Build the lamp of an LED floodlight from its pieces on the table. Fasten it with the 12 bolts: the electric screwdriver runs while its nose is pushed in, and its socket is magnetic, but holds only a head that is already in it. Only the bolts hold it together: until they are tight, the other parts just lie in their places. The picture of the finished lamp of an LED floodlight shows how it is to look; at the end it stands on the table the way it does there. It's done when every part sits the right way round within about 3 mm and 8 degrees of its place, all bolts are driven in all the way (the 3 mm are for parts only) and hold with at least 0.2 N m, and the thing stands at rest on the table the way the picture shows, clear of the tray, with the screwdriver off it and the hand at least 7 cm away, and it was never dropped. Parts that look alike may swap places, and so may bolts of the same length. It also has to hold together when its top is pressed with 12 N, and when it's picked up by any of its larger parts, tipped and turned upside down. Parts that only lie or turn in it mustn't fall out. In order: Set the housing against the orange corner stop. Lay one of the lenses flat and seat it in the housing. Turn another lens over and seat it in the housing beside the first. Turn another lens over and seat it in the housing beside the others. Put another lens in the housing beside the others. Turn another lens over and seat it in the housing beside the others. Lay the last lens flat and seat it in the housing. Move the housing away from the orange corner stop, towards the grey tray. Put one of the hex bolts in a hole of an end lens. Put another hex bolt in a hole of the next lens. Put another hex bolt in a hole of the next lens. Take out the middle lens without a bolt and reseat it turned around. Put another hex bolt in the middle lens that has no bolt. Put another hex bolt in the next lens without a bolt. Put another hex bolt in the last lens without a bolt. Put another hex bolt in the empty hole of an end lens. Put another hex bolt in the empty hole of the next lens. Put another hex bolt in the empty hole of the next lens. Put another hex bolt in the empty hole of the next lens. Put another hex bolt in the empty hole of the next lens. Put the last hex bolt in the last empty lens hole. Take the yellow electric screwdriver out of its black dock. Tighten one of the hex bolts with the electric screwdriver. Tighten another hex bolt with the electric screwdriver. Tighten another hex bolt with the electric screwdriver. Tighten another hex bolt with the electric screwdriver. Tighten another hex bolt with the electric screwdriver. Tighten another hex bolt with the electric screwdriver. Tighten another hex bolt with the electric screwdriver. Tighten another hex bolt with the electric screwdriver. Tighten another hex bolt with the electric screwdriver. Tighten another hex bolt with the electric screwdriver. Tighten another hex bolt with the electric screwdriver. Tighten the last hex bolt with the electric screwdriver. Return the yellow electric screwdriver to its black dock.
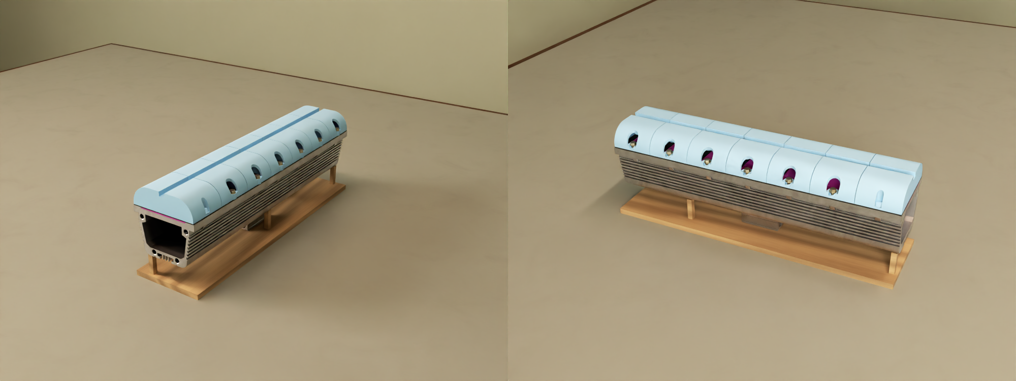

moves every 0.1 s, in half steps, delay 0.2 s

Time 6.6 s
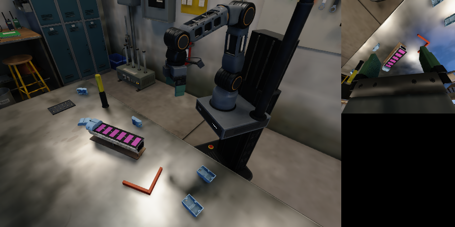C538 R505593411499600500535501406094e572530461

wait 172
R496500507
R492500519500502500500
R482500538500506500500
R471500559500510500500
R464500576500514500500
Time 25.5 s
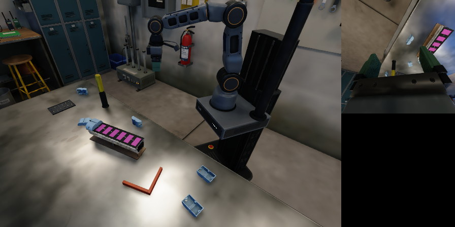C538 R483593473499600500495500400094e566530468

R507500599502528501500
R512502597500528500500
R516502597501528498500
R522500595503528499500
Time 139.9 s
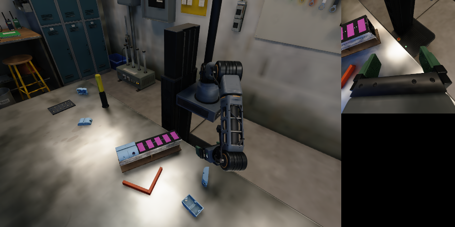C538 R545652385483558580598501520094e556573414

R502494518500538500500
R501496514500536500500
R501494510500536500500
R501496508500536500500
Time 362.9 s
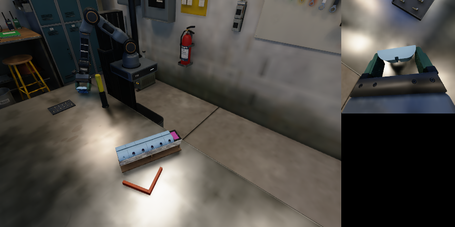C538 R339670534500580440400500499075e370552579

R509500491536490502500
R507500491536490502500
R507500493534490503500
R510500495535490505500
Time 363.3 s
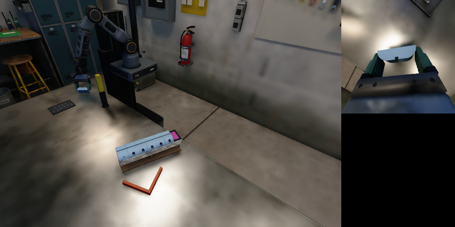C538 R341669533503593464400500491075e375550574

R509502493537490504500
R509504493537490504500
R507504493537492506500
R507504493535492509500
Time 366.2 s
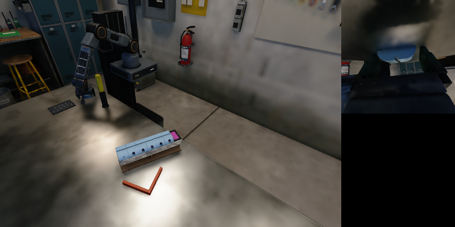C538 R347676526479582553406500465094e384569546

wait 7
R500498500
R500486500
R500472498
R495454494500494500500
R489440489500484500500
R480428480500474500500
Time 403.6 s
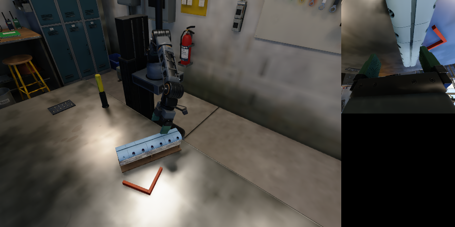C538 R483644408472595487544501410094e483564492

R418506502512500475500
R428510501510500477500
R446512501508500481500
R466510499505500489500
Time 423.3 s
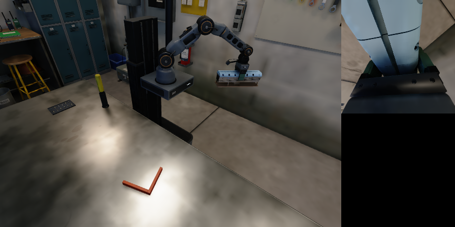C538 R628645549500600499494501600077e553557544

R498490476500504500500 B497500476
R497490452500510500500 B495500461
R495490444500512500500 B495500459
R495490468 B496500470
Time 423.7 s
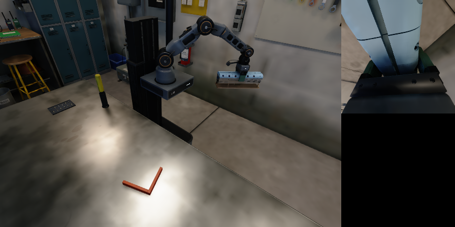C538 R627645536500600499504501600077e551557539

R501490514500496500500 B497500487
R505490542500492498500 B493500491
R503490532 B483500480
R494488491500502500500 B473501463
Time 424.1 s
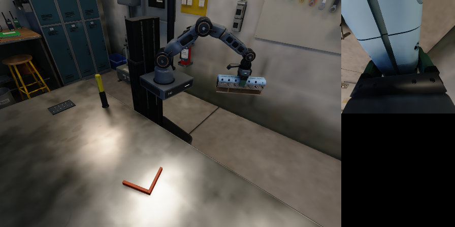C538 R624645528500600499510501600077e548557536

R487488456500508500500 B464502449
R482490443500510500500 B457502440
R480492454500510500500 B451503435
R481490469500508500500 B448503430
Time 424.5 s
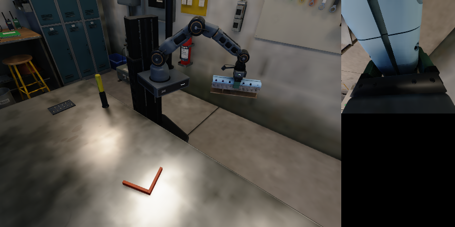C538 R607645512500600499528501596077e535556535

R485490476 B447504429
R492490489500502500500 B448503430
R497490499 B451503436
R511492512500498500500 B456502443
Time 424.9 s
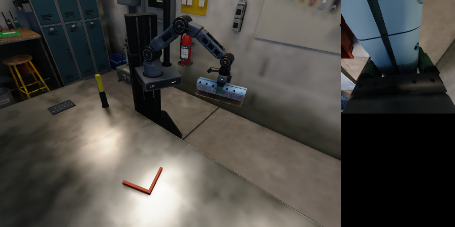C538 R577645499500600499552501585077e514556540

R517492520500494500500 B464502452
R527492527500492500500 B472501463
R530490535500492500500 B483501477
R539490543500490500500 B493501491
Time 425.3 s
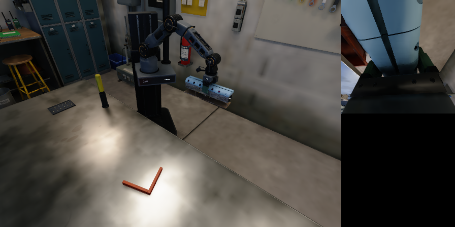C538 R562645502500600499562501578077e503556549

R539492541500490500500 B500500494
R522492526500494500500 B504500487
R497490497500500500500 B506500475
R476490473500506500500 B508500463
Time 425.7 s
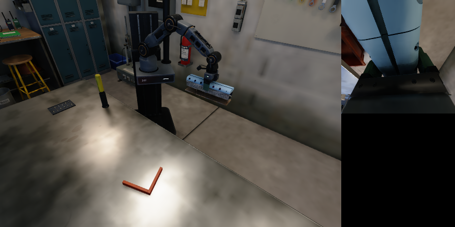C538 R566645508500600499559501581077e505557552

R467490465500508500500 B510500453
R465490467501508499500 B512500445
R468490473500508500500 B513500439
R470490479500508500500 B514500433
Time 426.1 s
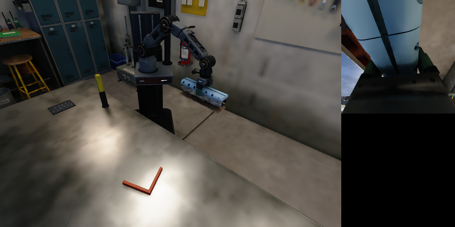C538 R547645484500600500573500569077e495556540

R473490483500506500500 B515499427
R475492487500506500500 B516499423
R480490491 B517499421
R485490495500504500500 B518499419
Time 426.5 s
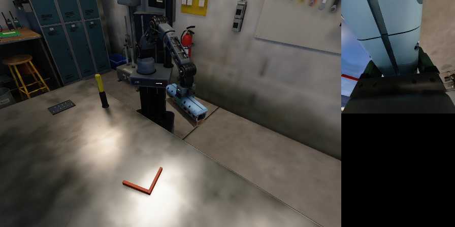C538 R514645457500600500588500547077e479556524

R488490497 B518499418
B517499420
R501490502 B516499424
R507490504500498500500 B516499428
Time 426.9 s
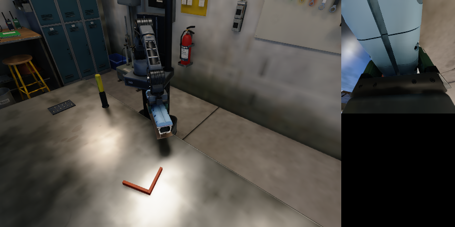C538 R475645439500600500597500523077e459556513

R516490504500496500500 B515499433
R522492504500496500500 B513499441
R528490503498494500500 B511499449
R534490502498494500500 B509500458
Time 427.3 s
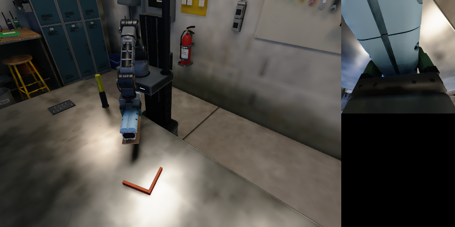C538 R445645432500600500600500505077e442556507

R538490501500494500500 B507500468
R544490501500492500500 B505500478
R544490498500490500500 B503500488
R544490499500490500500
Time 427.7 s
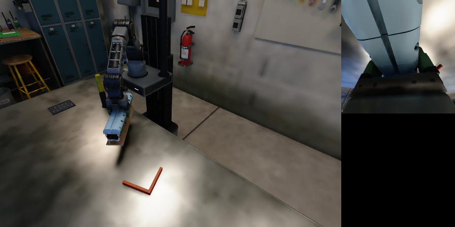C538 R435645430500600500600500499077e436556506

R540490500500492500500
R528490501
R514490500500498500500
R504490502
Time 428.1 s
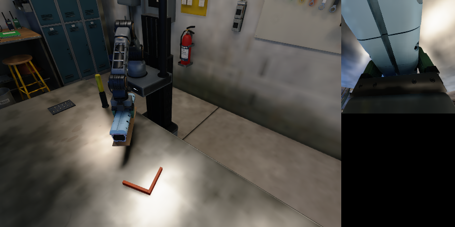C538 R443645429499600500600501504077e439557505

hold
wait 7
E506500
E528500
E560500
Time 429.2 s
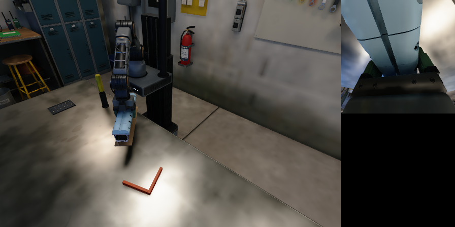C538 R444645429499600500600501505077e440557505

E592500
E612500
E614500
E597500
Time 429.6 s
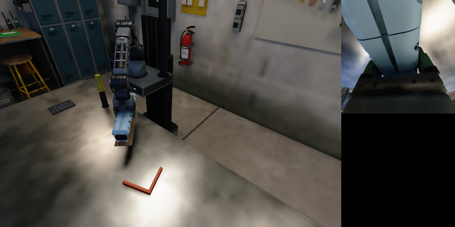C538 R444645429499600500600501505077e440557505

E565500
hold
hold
hold
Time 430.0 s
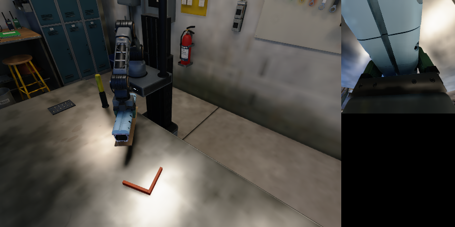C538 R444645429499600500600501505077e440557505

hold
hold
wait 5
R499500502
R499516502e500526500
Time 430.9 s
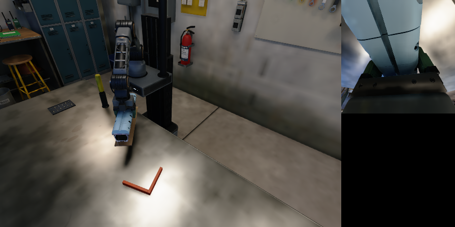C538 R444645429499600500600501505077e440557505

R501532503e501544503
R502536501e501552503
R502532501e501548503
R499522502e499538504
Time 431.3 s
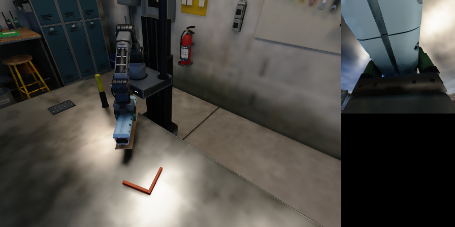C538 R444653429499600500600501505077e440564505

R499508502
hold
hold
hold
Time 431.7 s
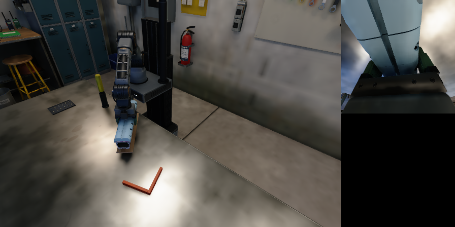C538 R444657429499600500600501505077e440569505

hold
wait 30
R502494504
R507500507500498500500
R508508506
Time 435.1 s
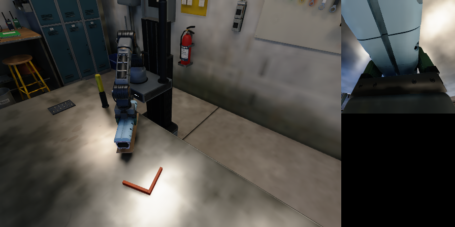C538 R444658429499600500600501505077e440569505

R503514502
R499514502
R499508502
R500500500
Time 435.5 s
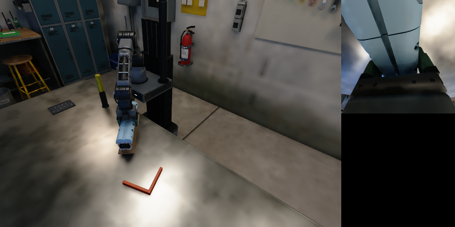C538 R445662430499600500600501506077e440571504

R502498501
hold
R501498503
hold
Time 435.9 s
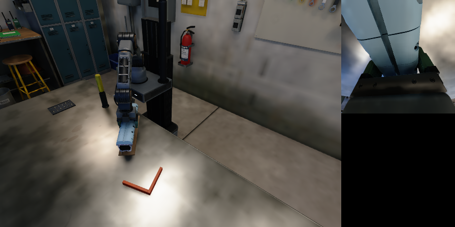C538 R445664430500600500600500506077e440571503

hold
hold
hold
hold
R501498503500500500517
R501506503
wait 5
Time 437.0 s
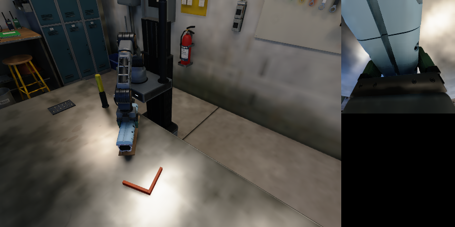C538 R445664430500600500600500506089e440572503

hold
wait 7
R500492500
R498484499
R498468499
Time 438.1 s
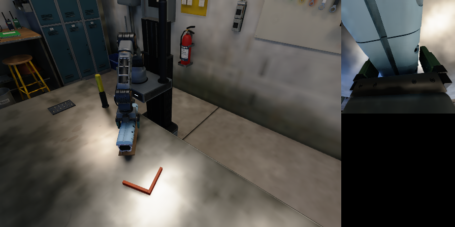C538 R445664430500600500600500506094e440571503

R500452500
R500442500
R500440500
R500452500
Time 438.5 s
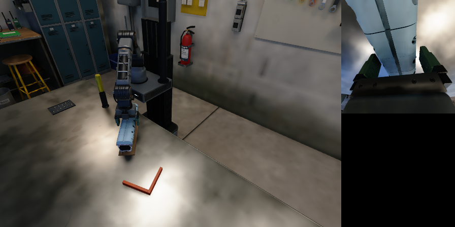C538 R445656430500600500600500506094e440568507

R500470500
R501486498
hold
R500498500
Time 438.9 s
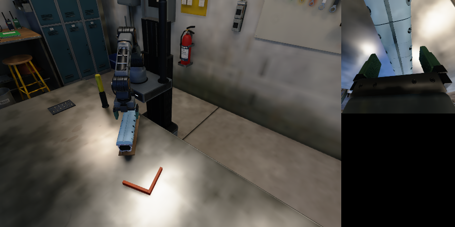C538 R445647430500600500600500506094e440565509

hold
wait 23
R495500504
R484500509500498500500
R467500517502496501500
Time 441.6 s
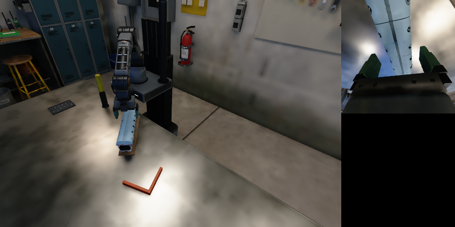C538 R444647430500600500600500506094e440565509

R446500527504496501500
R429500534506496502500
R417500541506494502500
R414502543507492500500
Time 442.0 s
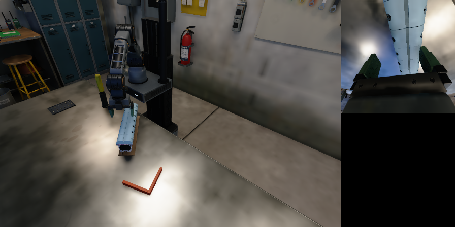C538 R433647436499600502600501509094e435562512

R415504544507494500500
R414506546508494503500
R411506547508492503500
R411506547507494500500
